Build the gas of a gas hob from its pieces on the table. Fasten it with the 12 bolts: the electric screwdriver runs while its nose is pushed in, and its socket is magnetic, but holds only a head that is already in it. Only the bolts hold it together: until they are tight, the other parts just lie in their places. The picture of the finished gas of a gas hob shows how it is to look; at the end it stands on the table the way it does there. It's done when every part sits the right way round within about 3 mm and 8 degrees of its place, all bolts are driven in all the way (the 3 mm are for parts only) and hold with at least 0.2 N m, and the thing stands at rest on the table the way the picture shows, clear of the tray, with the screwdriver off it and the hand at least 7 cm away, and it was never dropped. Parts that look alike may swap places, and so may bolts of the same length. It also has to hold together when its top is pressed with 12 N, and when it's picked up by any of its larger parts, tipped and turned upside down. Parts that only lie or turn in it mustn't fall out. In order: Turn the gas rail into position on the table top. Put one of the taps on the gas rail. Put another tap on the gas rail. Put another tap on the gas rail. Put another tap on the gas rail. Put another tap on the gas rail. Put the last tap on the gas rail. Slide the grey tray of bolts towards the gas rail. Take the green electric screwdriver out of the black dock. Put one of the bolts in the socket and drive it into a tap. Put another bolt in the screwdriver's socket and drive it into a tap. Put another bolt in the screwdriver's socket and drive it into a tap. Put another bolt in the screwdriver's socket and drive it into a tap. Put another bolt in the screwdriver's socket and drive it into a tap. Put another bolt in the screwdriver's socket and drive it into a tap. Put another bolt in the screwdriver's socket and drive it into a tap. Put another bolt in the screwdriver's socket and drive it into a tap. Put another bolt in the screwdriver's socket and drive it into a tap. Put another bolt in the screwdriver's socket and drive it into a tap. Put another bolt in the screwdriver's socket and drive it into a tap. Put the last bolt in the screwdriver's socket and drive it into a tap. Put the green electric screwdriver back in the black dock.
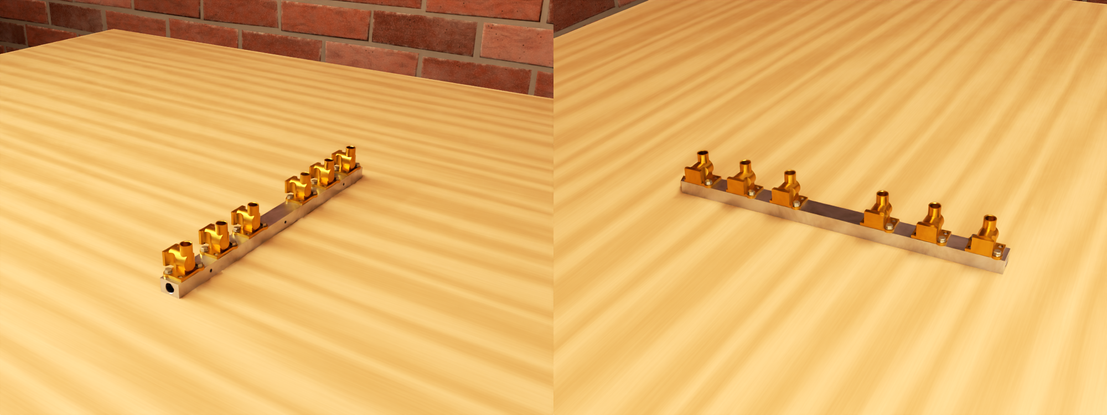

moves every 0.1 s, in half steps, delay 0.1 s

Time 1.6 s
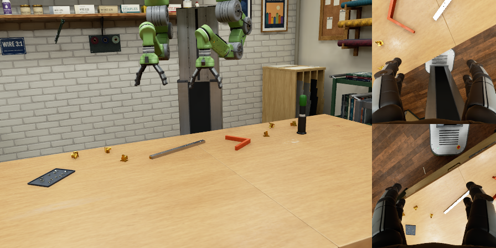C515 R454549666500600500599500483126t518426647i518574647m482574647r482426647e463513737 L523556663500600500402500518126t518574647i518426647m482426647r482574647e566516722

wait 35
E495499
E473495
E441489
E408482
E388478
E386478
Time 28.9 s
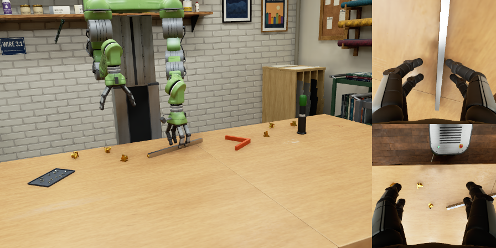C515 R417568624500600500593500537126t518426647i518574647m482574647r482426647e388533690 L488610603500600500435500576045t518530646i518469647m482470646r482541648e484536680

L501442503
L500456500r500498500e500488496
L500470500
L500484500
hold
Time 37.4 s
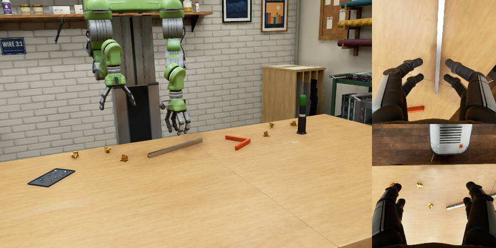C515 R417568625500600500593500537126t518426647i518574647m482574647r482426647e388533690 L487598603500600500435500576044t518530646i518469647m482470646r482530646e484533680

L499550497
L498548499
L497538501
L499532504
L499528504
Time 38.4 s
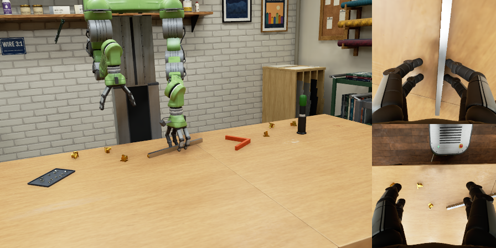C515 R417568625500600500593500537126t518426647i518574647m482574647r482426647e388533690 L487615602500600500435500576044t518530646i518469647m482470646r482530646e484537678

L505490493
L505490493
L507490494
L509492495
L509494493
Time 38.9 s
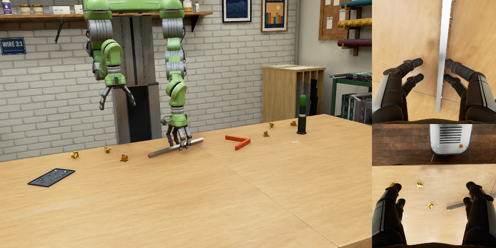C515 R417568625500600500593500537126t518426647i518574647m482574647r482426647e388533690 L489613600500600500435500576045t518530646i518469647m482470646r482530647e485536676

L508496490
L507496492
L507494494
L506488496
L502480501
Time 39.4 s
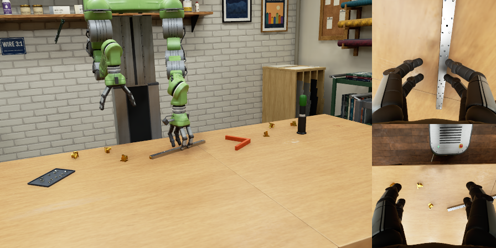C515 R417568625500600500593500537126t518426647i518574647m482574647r482426647e388533690 L491612598500600500435500576045t518530646i518469647m482470646r482530647e486535673

L500472506
L493466512
L484462518
L481464521
L484472518
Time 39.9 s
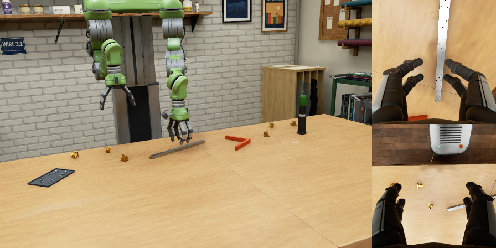C515 R417568625500600500593500537126t518426647i518574647m482574647r482426647e388533690 L489604600500600500435500576044t518530646i518469647m482470646r482530647e485533677

L490482513
hold
hold
hold
hold
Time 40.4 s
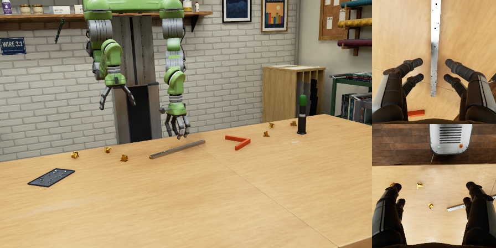C515 R417568625500600500593500537126t518426647i518574647m482574647r482426647e388533690 L487601602500600500435500576044t518530646i518469647m482470646r482530647e484532678

hold
hold
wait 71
L499502502t500499500i500502500m500502500r500499500
L499514502t500496500i500507499m500507499r500493499
L500528504t500490497i500515496m500515496r500485496
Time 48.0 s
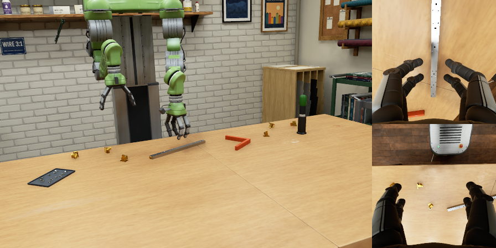C515 R417568625500600500593500537126t518426647i518574647m482574647r482426647e388533690 L487602602500600500435500576041t518529646i518471647m482472646r482529646e484533678

L502538507t500484495i500523493m500522493r500477493
L502542505t500502501i500497501m500497501r500503501
L502544505t500507503
L502542505
L500534504
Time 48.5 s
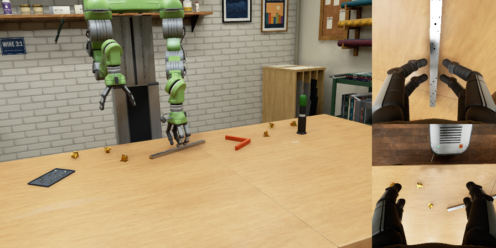C515 R417568625500600500593500537126t518426647i518574647m482574647r482426647e388533690 L488613603500600501435499576035t518526647i518475646m482475646r482525646e484536678

L501522503
L499514502
L499512502
hold
L499506504m500499501
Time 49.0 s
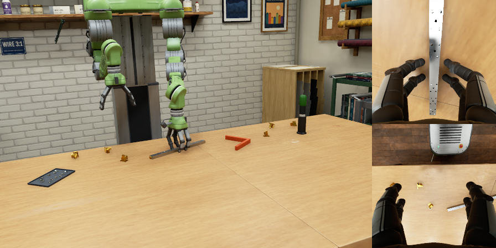C515 R417568625500600500593500537126t518426647i518574647m482574647r482426647e388533690 L488617603500600500435500576037t518527647i518474646m482474646r482527646e485537678

hold
Li500498501r500501501
Lm500498501
hold
hold
hold
Li500497501r500502501
Lm500497501
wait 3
Lr500503501
Li500496501
Lm500496501
hold
hold
Lr500504500
hold
Li500496501m500496501
hold
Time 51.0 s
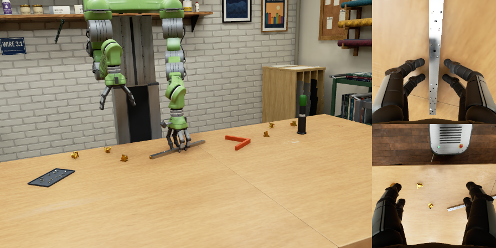C515 R417568625500600500593500537126t518426647i518574647m482574647r482426647e388533690 L488617603500600500435500576038t518527647i518473646m482473646r482528646e484537678

Lr500502501
Li500495501r500501501
Lm500495501
hold
Lr500500501
hold
hold
Li500497501
Lm500497501
hold
Lr500499500
Li500498501m500498501
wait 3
Lm500498501
Li500498501r500498500
hold
hold
L500506504i500498501m500498501
L500502504
L503500503r500498500
L503500503m500499501r500499500
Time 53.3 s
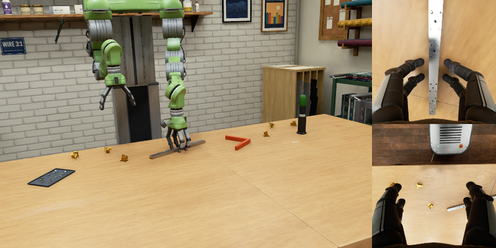C515 R417568625500600500593500537126t518426647i518574647m482574647r482426647e388533690 L488617603500600500435500576039t518527647i518472647m482472647r482527647e484538678

Li500499500m500499500r500501500
Lt500498500i500502500m500502500r500498500
Lt500495500i500506499m500507499r500494500
Lt500495500r500494500
Lt500495500i500506500m500506500r500495500
Lt500499500i500502500m500502500r500499500
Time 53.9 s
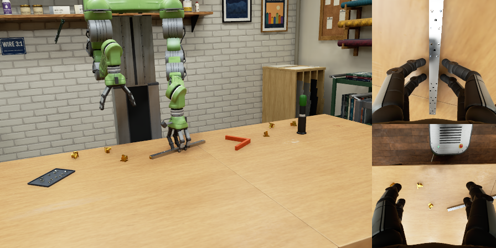C515 R417568625500600500593500537126t518426647i518574647m482574647r482426647e388533690 L488617603500600500435500576030t518522647i518476647m482477647r482521647e485537678

Lt500496499i500506498m500506498r500493498
Lt500491497i500513496m500513496r500487496
Lt500488496i500517494m500517494r500482494
Lt500488496i500516494m500517494r500483493
Li500515494m500516494r500483493
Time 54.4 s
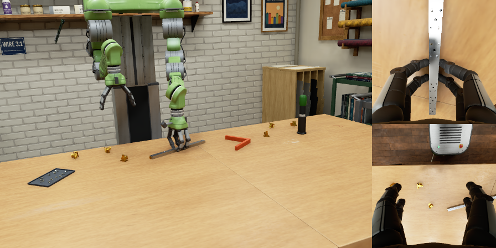C515 R417568625500600500593500537126t518426647i518574647m482574647r482426647e388533690 L488617603500600500435500576015t518515645i518484645m482484645r482515645e485538678

hold
Lt500491496
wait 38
L499494502
L499482502
L502466501
L503448499e501492503
L503440499
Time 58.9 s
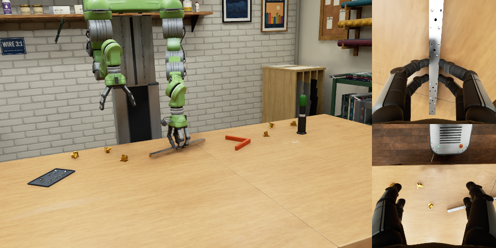C515 R417568625500600500593500537126t518426647i518574647m482574647r482426647e388533690 L488612603500600500435500576015t518515645i518484645m482484645r482515645e485536679

L501436498
L501442498
L500456500
L499470502
hold
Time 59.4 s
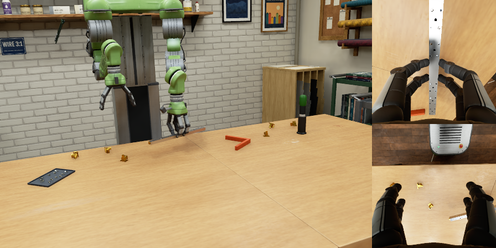C515 R417568625500600500593500537126t518426647i518574647m482574647r482426647e388533690 L489600602500600500435500576015t518515645i518484645m482484645r482515645e485533679

hold
hold
hold
hold
hold
hold
Lm500516493
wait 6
Lt500492497
hold
hold
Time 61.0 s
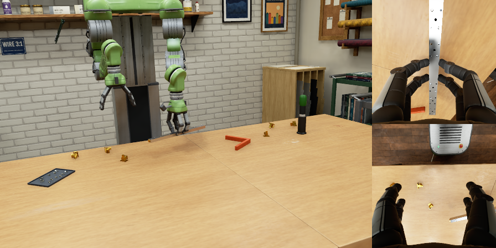C515 R417568625500600500593500537126t518426647i518574647m482574647r482426647e388533690 L488598602500600500435500576015t518515645i518484645m482484645r482515645e485532679

hold
Li500514495
hold
hold
hold
Lt500491496
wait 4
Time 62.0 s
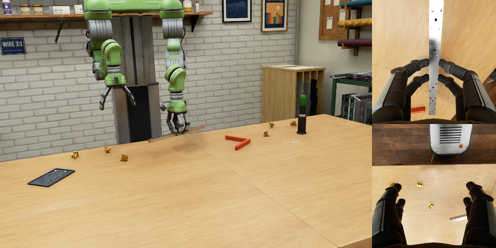C515 R417568625500600500593500537126t518426647i518574647m482574647r482426647e388533690 L488598602500600500435500576015t518515645i518485645m482484645r482515645e485532679

Li500514494
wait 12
L496498505500492500500
L491500505500480500500
L486504507500466500500
L481506510498456499500
L479508511498450499500
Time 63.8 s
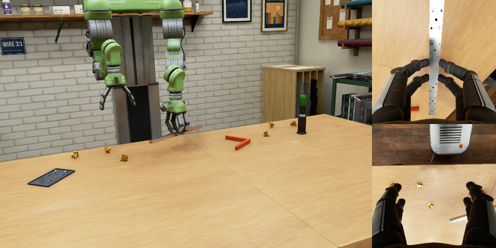C515 R417568625500600500593500537126t518426647i518574647m482574647r482426647e388533690 L487599603500600500426500567015t518515645i518485645m482484645r482515645e484532679

L478508513500448500500
L479510511500448500500
L479512511500448500500
L479510509500448500500
L477506508500448500500
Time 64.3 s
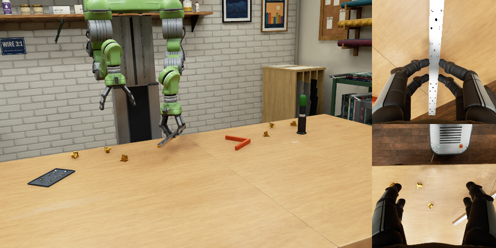C515 R417568625500600500593500537126t518426647i518574647m482574647r482426647e388533690 L481602606500600500403500526015t518515645i518485645m482484645r482515645e482531682

L477506510500448500500
L479508511500448500500
L480512512500450500500
L481512510499454502500
L484516507497464501500
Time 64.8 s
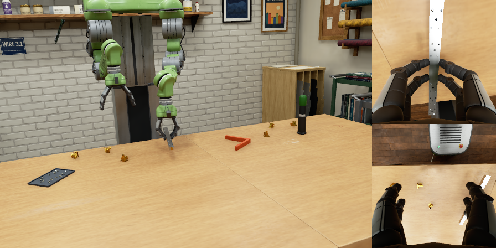C515 R417568625500600500593500537126t518426647i518574647m482574647r482426647e388533690 L475605608501600501402501479015t518515645i518485645m482484645r482515645e480530683

L489522506500476500500
L494526504500486500500e497516497
L497526501
L499526502498498499500
L501526503
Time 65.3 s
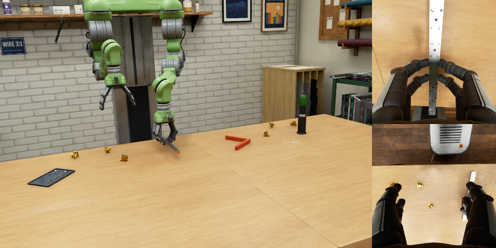C515 R417568624500600500593500537126t518426647i518574647m482574647r482426647e388533690 L472611609500600501409500459015t518515645i518485645m482484645r482515645e479533683

L501524503
L501518503500500500500
L499510502
L499504502t500493497i500512495m500513495r500485494
Lt500497499i500505498m500506498r500494498
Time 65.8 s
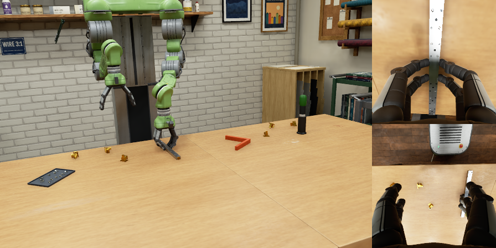C515 R417568625500600500593500537126t518426647i518574647m482574647r482426647e388533690 L472617609500600501409501459015t518515645i518485645m482484645r482515645e479535682

Lt500501500i500499500m500499500r500501500
Lt500501500
Lt500502500i500499500m500499500r500502500
Lt500502500i500498500m500498500r500502500
Lt500505500i500496500m500496500r500505500
Lt500509501i500491501m500491501r500510501
Lt500508501
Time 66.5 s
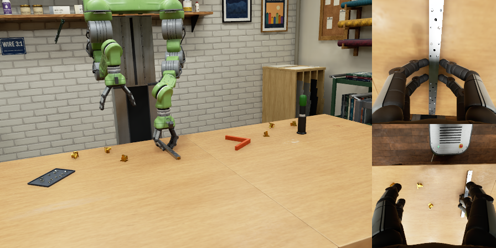C515 R417568625500600500593500537126t518426647i518574647m482574647r482426647e388533690 L472617609500600500409501459022t518519645i518481645m482481646r482518646e479535682

Li500494501r500507501
Lt500503500
Li500498500r500504500
Lt500501500m500499500
L499490502i500499500r500503500
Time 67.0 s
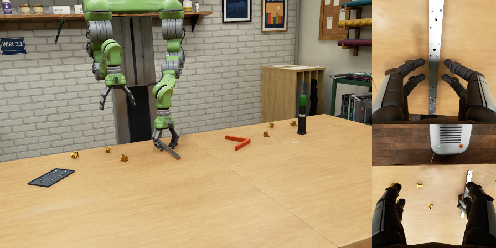C515 R417568625500600500593500537126t518426647i518574647m482574647r482426647e388533690 L472617609500600500409501459039t518528646i518473646m482473646r482527646e479535682

L499476502
L499460502r500500501
L499450504r500499500
L499450504
L499456502
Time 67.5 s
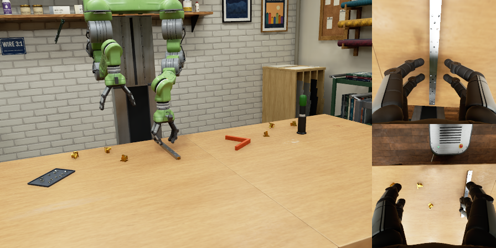C515 R417568625500600500593500537126t518426647i518574647m482574647r482426647e388533690 L472608609500600500409500459040t518528646i518472646m482472646r482529647e479532684

L501466503
L502474501
L501486503
L501494503
hold
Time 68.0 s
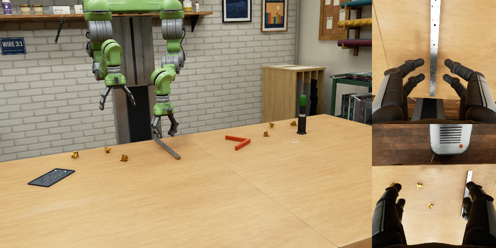C515 R417568625500600500593500537126t518426647i518574647m482574647r482426647e388533690 L472602609500600500409500459040t518528646i518472646m482472646r482528646e479529685

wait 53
R497500501499498502500
R493504497499496504500
R485508494497494507500
R478512491496490511500
R471516486494484515500
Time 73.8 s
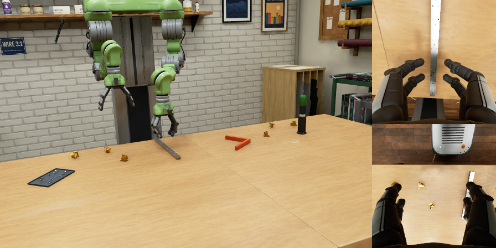C515 R416569624497600499592503539126t518426647i518574647m482574647r482426647e388533690 L472602609500600500409501459040t518528646i518472646m482472646r482528646e479529684

R464518482493480519500
R456520476492476525500
R451520472493472529500
R446520468494468532500
R441518464492464536500
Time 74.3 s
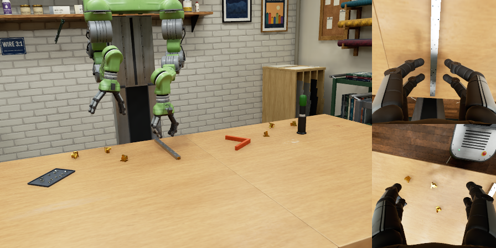C515 R404575617477597490578524558126t518426647i518574647m482574647r482426647e388537690 L472602609500600500409501459040t518528646i518472646m482472646r482528646e479529684

R439516459493460540500
R439512454495454545500
R440508451497450551500
R445504444498446553500
R449500439501444556500
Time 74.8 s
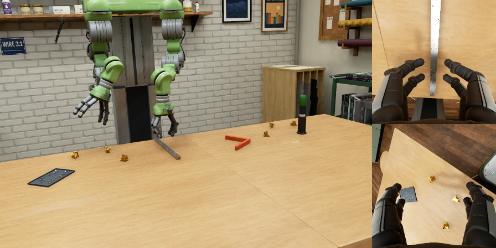C515 R388578605452584475541547578126t518426647i518574647m482574647r482426647e388540690 L472602609500600500409501459040t518528646i518472646m482472646r482528646e479529685

R459494434504440562500
R471492433507436565500
R485490430508434568500
R501490427510432573500e498526506
R520494428513430576500
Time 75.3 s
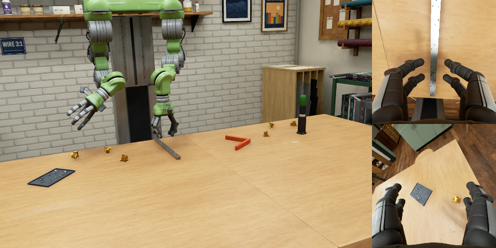C515 R378576587435554447468544584126t518426647i518574647m482574647r482426647e388544690 L472602609500600500409501459040t518528646i518472646m482472646r482528646e479529685

R539498429516428579500
R559502431515426581500e499522504
R579508436513424581500 Le499492497
R600510443509424581500e500524500
R619508448505424579500 Le499492497
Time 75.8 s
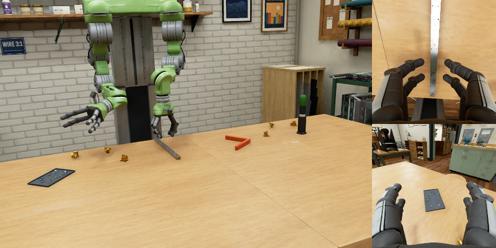C515 R390576567453522414412487545126t518426647i518574647m482574647r482426647e388550690 L472602609500600501409501459040t518528646i518472646m482472646r482528646e479530685

R633510456500424575500
R648498464494422569500
R654498475492422564500
R657496483489424560500
R655498494490426558500
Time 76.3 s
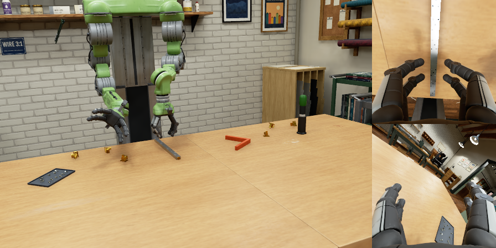C515 R426577555508507401429430490126t518426647i518574647m482574647r482426647e390554685 L472602609501600500409501459040t518528646i518472646m482472646r482528646e479529685

R647504504493428555500
R630514513495430556500
R609528519499434558500e520502454
R586540523502440561500
R560552523505446562500e521494452
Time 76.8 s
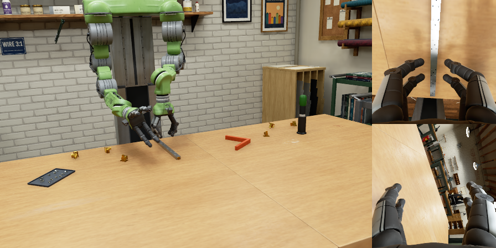C515 R463580556559519421488406468126t518426647i518574647m482574647r482426647e395555675 L472602609500600500409501459040t518528646i518472646m482472646r482528646e479529685

R534556522507452563500
R509560521511456565500e520492454
R489554517511460565500 Le500492496
R473550515510464562500e518490453
R461538512510466558500 Le500492496
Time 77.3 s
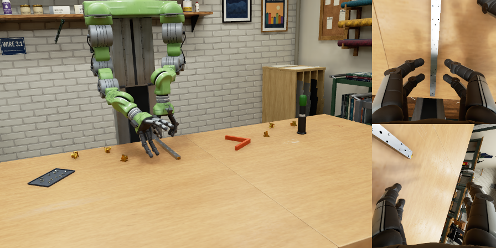C515 R471597562563560451553420471126t518426647i518574647m482574647r482426647e400552663 L472602609500600501409501459040t518528646i518472646m482472646r482528646e479530685

R450536512510466556500e517498457
R450516508510466551500 Le500492496
R446518511511466549500e514496458
R448502507511464543500 Le500492496
R444506510512466539500e511496461
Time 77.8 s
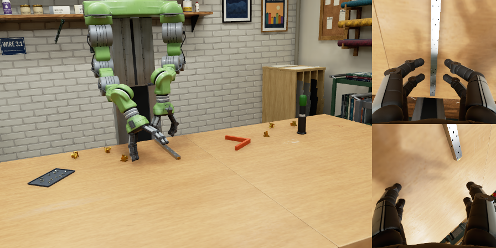C515 R458605565539588472590457489126t518426647i518574647m482574647r482426647e404549653 L472601609500600500409500459040t518528646i518472646m482472646r482528646e479529685

R448490505510466534500 Le500492496
R451494509510468530500e509494467
R457484505509470525500
R458490507510472523500e509496471
R463482501509474521500 Le500492496
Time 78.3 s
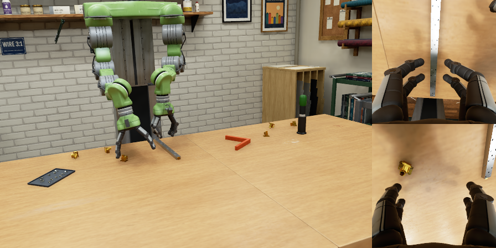C515 R443606567517598490598485515126t518426647i518574647m482574647r482426647e405547646 L472602609500600501409501459040t518528646i518472646m482472646r482528646e479530685

R467486502508478518500e507490477
R471484502507482516500
R477490504506486513500
R483486500505488509500
R488492502504492506500
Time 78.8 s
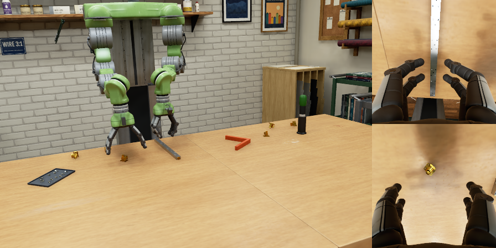C515 R434602567503600498594498533126t518426647i518574647m482574647r482426647e407544641 L472602609500600500409501459040t518528646i518472646m482472646r482528646e479530685

R493496502500496504500
R499498502499498502500
hold
hold
R499498502
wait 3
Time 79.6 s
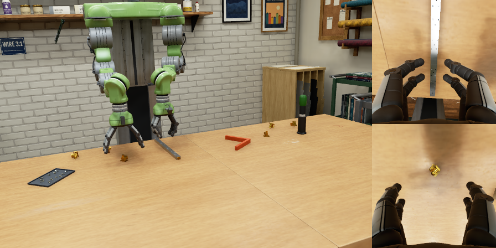C515 R433601567500600500593500537126t518426647i518574647m482574647r482426647e407543640 L472602609500600500409501459040t518528646i518472646m482472646r482528646e479530685

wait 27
Rt500502500i500498500m500498500r500502500
R500498506498490499500t500505500i500495500m500495500r500505500
R500500511497480497500t500507500i500493500m500493500r500507500
R501506520495464496500t500510500i500490500m500490500r500510500
R501508524492450493500t500510500i500489500m500489500r500511500
R502510527492442493500t500508500i500489500m500489500r500511500
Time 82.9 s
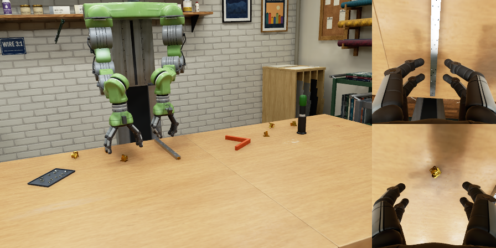C515 R433602569502600497584500554112t518436647i518564647m482564647r482436647e406545643 L472602609500600500409501459040t518528646i518472646m482472646r482528646e479530685

R501508524492440493500t500506500i500489500m500489500r500511500
R502508522492446493500t500505500i500489500m500489500r500511500
R502506518494456493500t500506500i500489500m500489500r500511500
R501504513495468496500t500507500i500489500m500489500r500511500
R499502508497480497500t500508500i500489500m500489500r500511500
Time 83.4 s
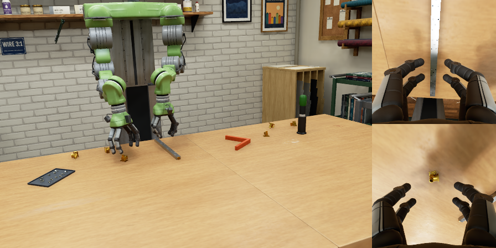C515 R434604574511599493550500587084t518447647i518547647m482547647r482453647e402552651 L472602609500600500409501459040t518528646i518472646m482472646r482528646e479530685

R498500506498490499500t500508500i500489500m500489500r500511500
Rt500509500i500489500m500489500r500511500
R501500503t500509500i500495500m500495500r500505500
Rt500509500i500495500m500495500r500505500
Rt500507500i500499500m500499500r500501500
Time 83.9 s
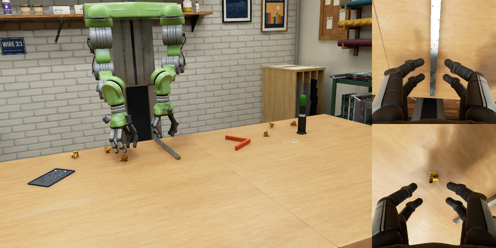C515 R433605575512599493544501590057t518460647i518534647m482534647r482466647e402553652 L472602609500600500409501459040t518528646i518472646m482472646r482528646e479530685

Rt500507499i500486497m500486497r500514497
Rt500519495i500470490m500470490r500530490
Rt500530490i500458481m500458481r500542481
Rt500498501i500511502m500511502r500489502
Rt500487504i500525508
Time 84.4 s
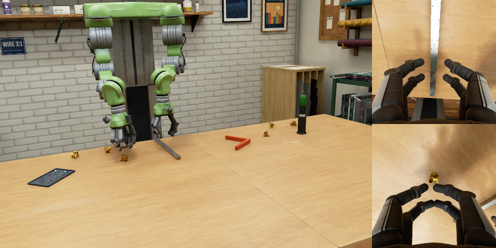C515 R433605575512599493544501590000t518487641i518501636m482506638r482495638e402553652 L472602609500600500409501459040t518528646i518472646m482472646r482528646e479530685

hold
hold
hold
R499500502i500501500m500500501r500500501
R501512503t500501500
